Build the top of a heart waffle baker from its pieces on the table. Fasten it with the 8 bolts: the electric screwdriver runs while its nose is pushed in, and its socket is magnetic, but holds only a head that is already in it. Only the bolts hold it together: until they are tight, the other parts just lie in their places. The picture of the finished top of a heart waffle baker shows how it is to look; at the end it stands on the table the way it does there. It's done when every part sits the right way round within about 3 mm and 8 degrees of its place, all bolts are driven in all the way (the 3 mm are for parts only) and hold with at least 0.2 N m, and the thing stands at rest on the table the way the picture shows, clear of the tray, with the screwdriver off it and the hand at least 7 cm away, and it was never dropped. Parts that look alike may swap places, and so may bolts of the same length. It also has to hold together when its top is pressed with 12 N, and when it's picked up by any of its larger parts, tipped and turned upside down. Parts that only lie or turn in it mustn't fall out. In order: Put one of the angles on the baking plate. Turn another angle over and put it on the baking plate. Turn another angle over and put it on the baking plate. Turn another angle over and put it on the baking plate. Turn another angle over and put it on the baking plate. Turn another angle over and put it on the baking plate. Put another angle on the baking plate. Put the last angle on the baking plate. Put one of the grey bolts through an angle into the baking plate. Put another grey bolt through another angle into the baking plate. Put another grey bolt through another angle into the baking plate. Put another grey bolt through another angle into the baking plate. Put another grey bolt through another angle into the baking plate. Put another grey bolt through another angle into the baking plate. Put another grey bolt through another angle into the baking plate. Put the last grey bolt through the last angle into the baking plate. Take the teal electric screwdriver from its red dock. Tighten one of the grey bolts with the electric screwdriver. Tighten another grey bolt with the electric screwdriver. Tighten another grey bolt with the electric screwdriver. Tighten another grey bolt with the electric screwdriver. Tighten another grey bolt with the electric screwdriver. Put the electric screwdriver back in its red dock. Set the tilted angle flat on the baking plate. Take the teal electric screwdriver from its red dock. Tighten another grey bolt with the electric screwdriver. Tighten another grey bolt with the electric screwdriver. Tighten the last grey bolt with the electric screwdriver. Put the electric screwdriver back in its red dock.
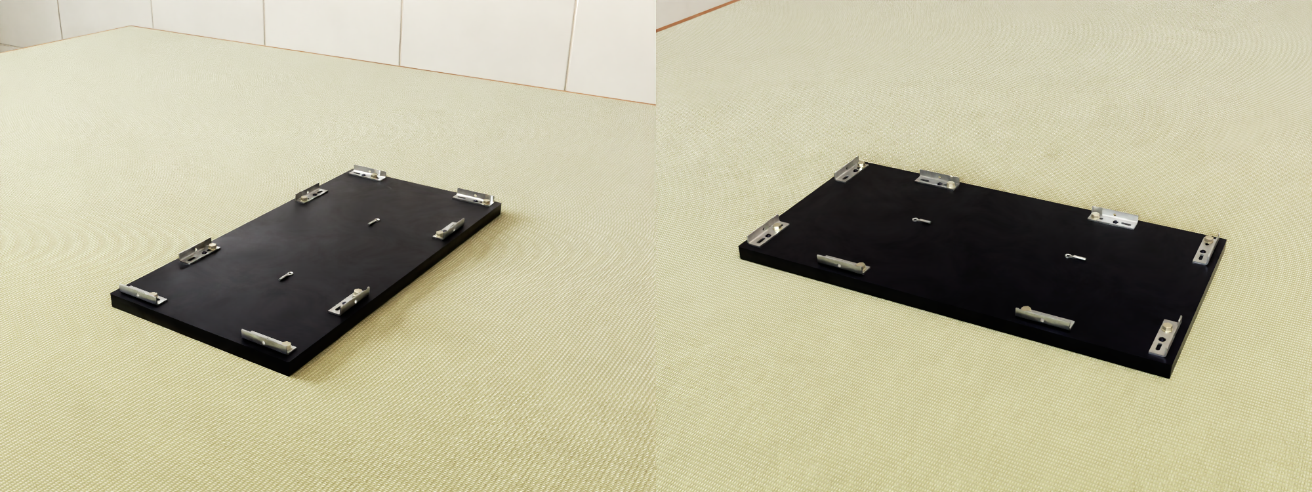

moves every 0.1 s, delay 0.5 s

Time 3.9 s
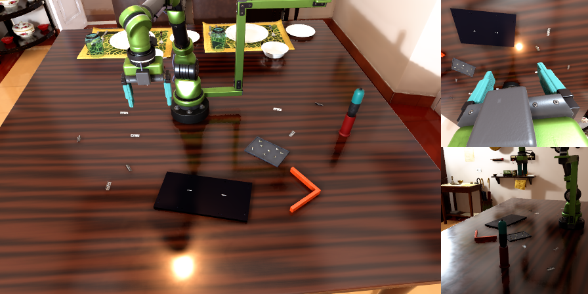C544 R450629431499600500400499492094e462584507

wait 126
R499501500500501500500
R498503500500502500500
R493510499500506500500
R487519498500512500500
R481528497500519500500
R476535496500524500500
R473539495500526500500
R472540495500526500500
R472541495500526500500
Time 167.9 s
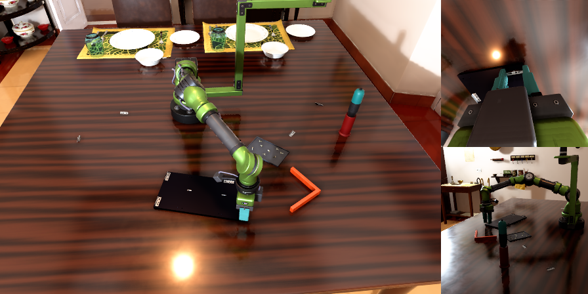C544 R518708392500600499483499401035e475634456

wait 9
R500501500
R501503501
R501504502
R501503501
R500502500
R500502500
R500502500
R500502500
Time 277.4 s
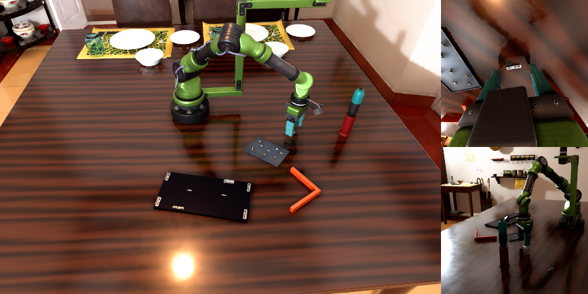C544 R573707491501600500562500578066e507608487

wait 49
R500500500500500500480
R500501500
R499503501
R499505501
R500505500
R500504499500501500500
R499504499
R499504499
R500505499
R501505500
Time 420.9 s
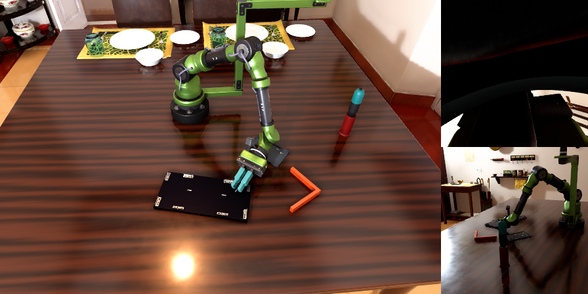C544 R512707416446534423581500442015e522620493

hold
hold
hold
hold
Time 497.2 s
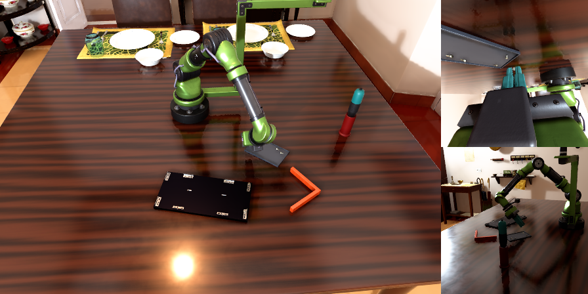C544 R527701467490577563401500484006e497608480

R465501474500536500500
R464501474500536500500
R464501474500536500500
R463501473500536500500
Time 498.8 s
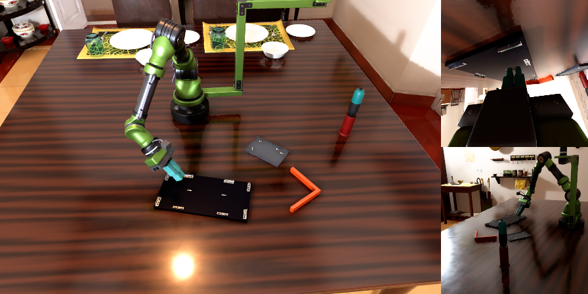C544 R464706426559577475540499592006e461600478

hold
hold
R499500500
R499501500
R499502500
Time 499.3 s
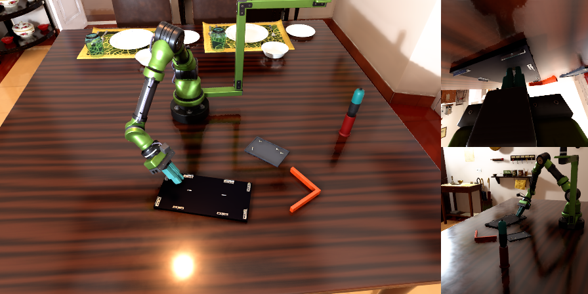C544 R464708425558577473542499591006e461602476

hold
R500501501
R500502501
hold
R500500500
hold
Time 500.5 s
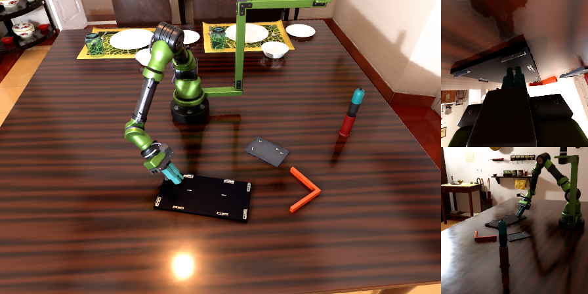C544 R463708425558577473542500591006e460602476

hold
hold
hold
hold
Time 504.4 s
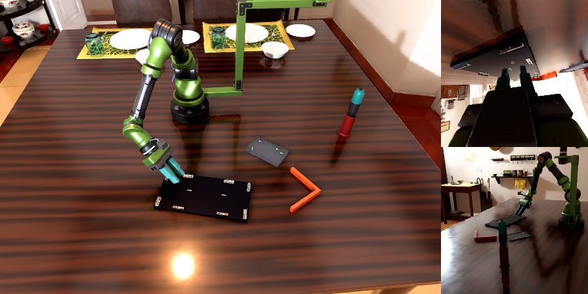C544 R464704425563571469544500590025e459600478

R499502500497502494500
R500503500
R500502500
R500501500
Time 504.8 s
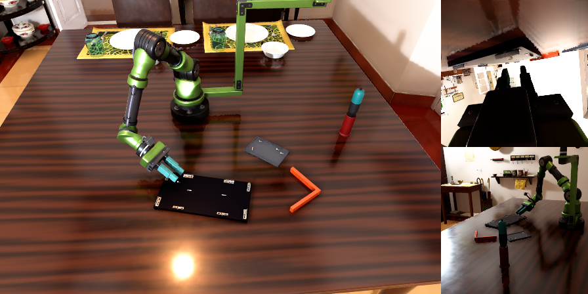C544 R464702425577546456550500587025e446606475

hold
hold
hold
hold
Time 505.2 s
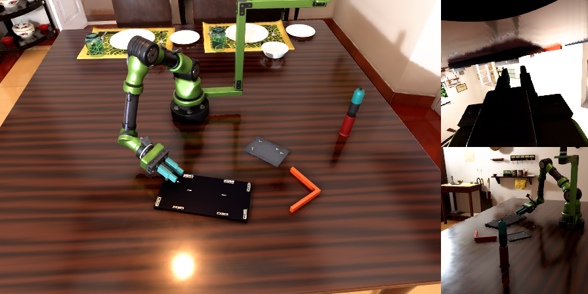C544 R464703425580535451553500585025e440611473

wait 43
R500500500500500500495
R500501500
R499503500500499500500
R499504499
R500504499500500500495
R500503500
R500504500
R500504500
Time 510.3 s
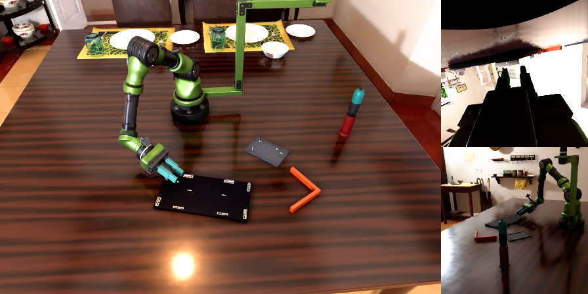C544 R463703425580535451552500585024e440611473

R499503500
R499502500
R500502500500499500503
R501502500
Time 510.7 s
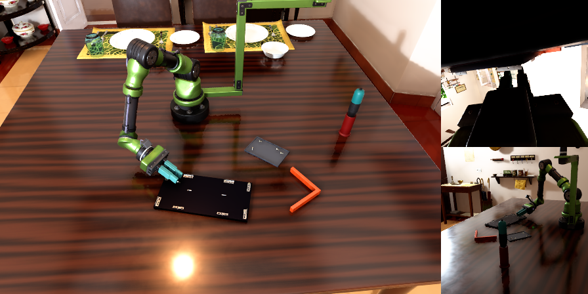C544 R463705425580535451552500586015e440612472

R500502500
R500502500500500500496
R500503500
R500503500
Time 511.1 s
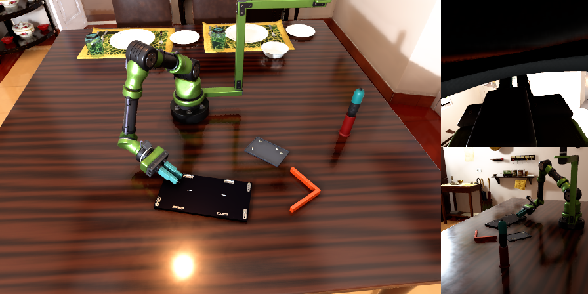C544 R463706425580535451552500585015e439614471

R500503500500500500505
hold
hold
hold
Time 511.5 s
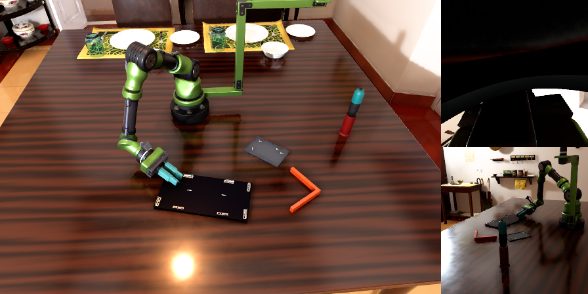C544 R463707425581535452551500586018e439614471

hold
hold
hold
hold
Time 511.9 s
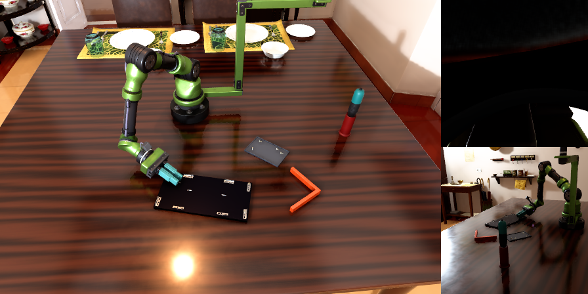C544 R463707425581534452551500586013e438615471

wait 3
Re490499506
hold
hold
R500502502
hold
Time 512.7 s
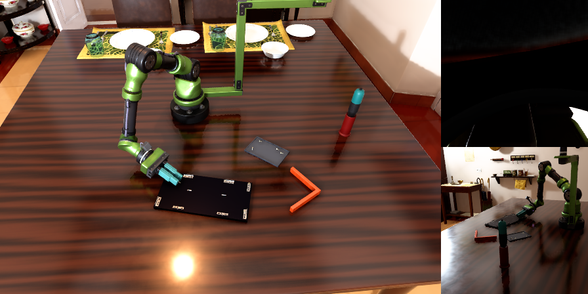C544 R463707425581534452551500586013e438615471

R500501501500500501496
hold
hold
hold
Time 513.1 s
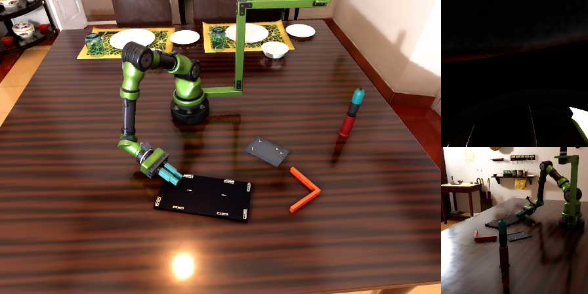C544 R463707425581534452551500586013e435615472

R500501500501500500497
hold
hold
hold
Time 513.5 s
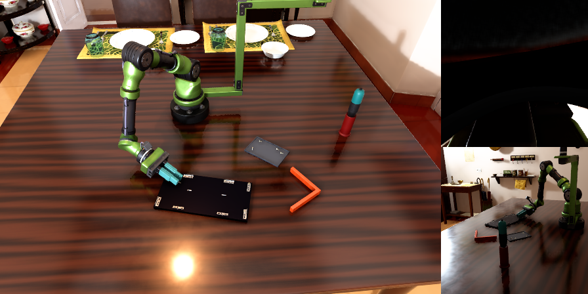C544 R463707425581534452551500586012e435615472

hold
hold
hold
hold
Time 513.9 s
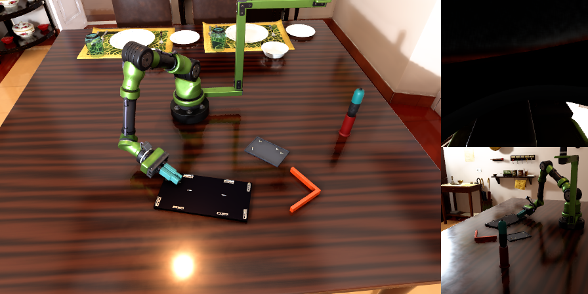C544 R463707425581534452551500586006e435615472

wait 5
R500498501
R499494500
R499487499501500502500
R499483498503499505500
R498485494506496511500
R496491490510494518500
R493498487513492524500
R491504485514491528500
R489506484513491531500
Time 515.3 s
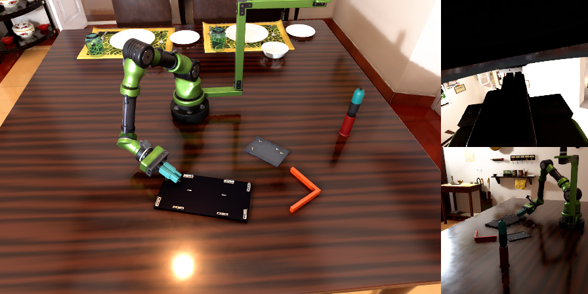C544 R463705425581535452551500586006e437612474

R488505484512491532500
R487504483511491532500
R487504483510491532500
R488504484508491530500
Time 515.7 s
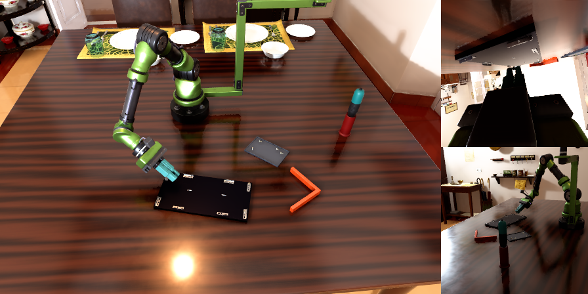C544 R462700422574557463545500589006e450603477

R489504486506492527500
R492509490504495520500
R496513494503497512500
R498511498
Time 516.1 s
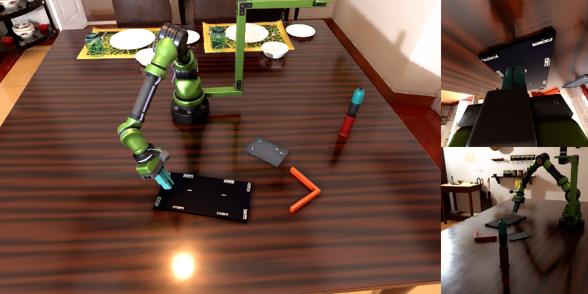C544 R455702414536592489530500595006e465603475

R499507500500500502500
hold
hold
hold
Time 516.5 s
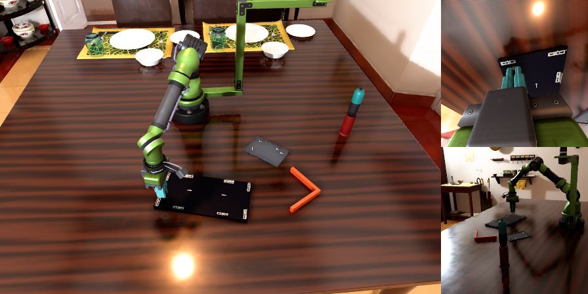C544 R451704408498600500519500598006e479610470

hold
hold
hold
hold
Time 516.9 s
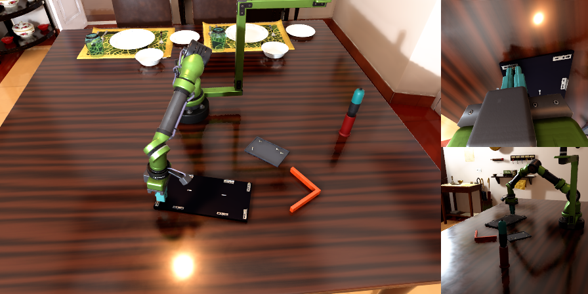C544 R450708407492600501517500598006e481612469

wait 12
R501501500
R501502500
R500503500
R500504500
R500504500
R500503500
R500503500
R500503500
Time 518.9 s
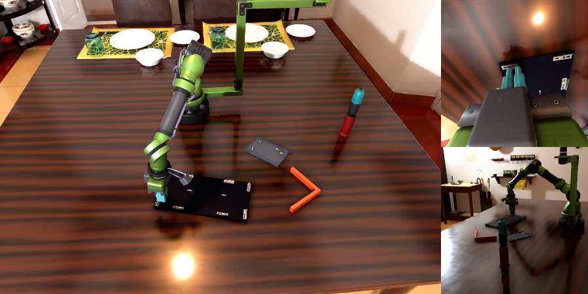C544 R450708407493600501517500598006e481613469

hold
R501503500
hold
hold
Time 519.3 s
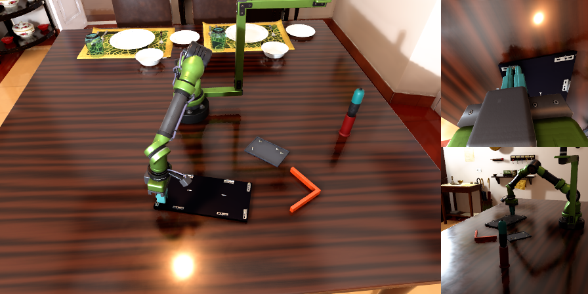C544 R450710407493600501518500598006e481613468

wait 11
Re493498500
R501502500
R501502500500499499504
hold
R501501500
R501500500
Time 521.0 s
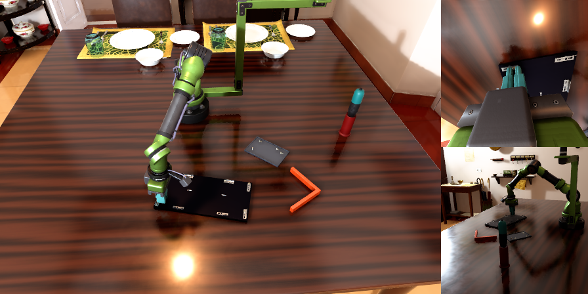C544 R450710407492600501518500598006e481613468

R500499500500500500540
R500497500500500500540
R500496500500500500536
hold
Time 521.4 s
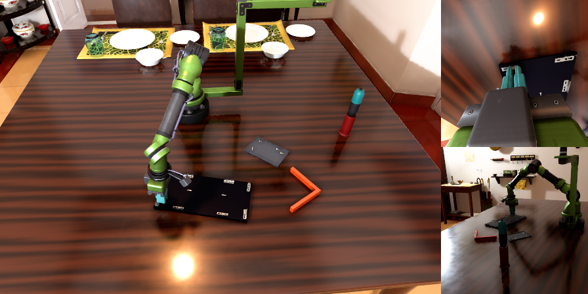C544 R450710407493600501517500599006e479613468

R500499500
hold
hold
hold
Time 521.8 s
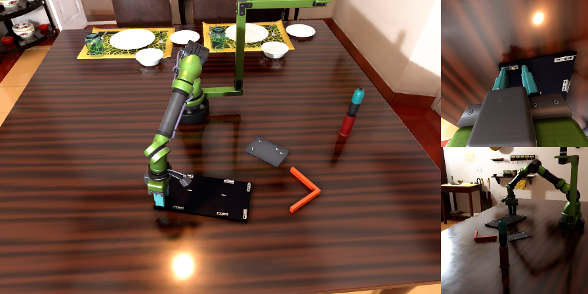C544 R450709407493600502517500599039e479612468

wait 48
R500499500
R500496500
R502492500500500499495
R505487502
R511486506499499498500
R522492513499497495500
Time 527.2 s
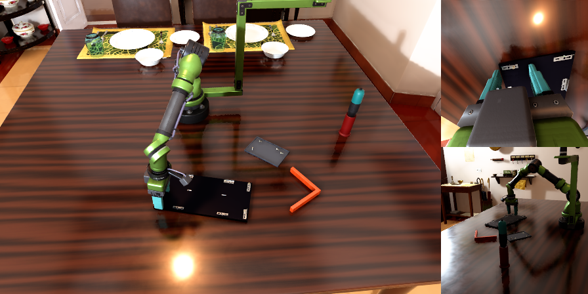C544 R450709407493600502517500599061e479612468

R532498519499495493495
R540499523499494492500
R544499525500494491495
R546500525500494490500
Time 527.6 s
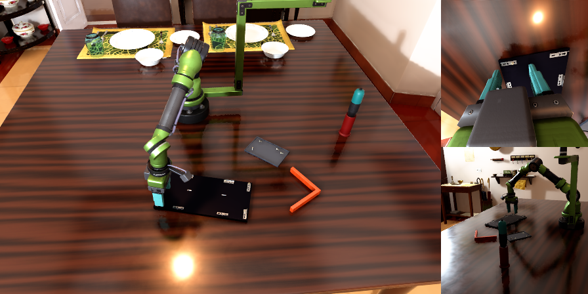C544 R452704408494600501517500599056e480610470

R547500525500494490495
R547500527500494490500
R546499528500493490495
R546499528500493490500
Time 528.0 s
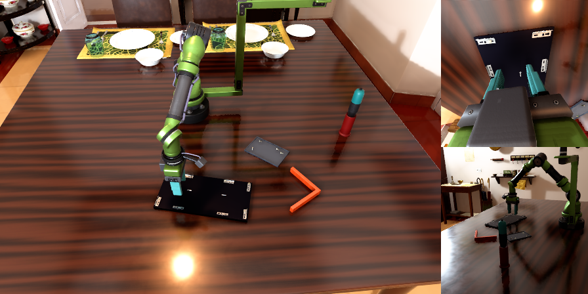C544 R467703417505600499509500600046e481602478

R547499528501494490495
R547499528501494490500
R546499528501493490495
R546499528502494490500
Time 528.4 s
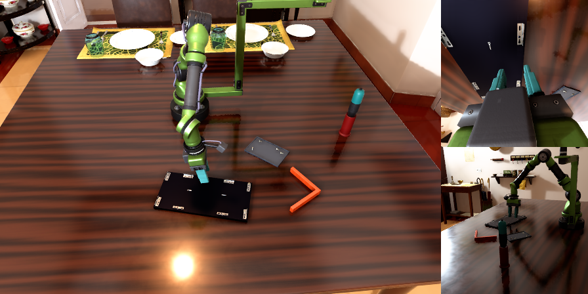C544 R488703428520598500500500600036e482596486

R546498527502494491500
R546497527502494491500
R545497528502493490500
R545498528502493490500
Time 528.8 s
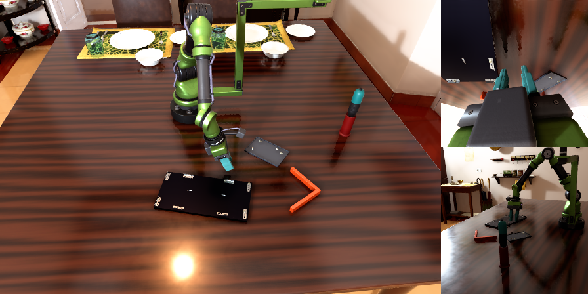C544 R506703439533594503491500600031e483593492

R545498527502494490500
R543499526503495491500
R537501524503495492500
R528506517501496494500e512507495
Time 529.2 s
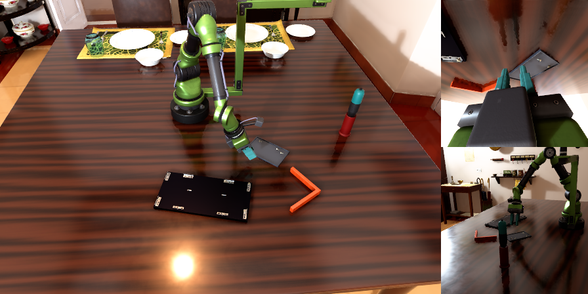C544 R530702453547588510480500598026e485592495

R518510510501498496500
R508510504501499498500
R502507501
hold
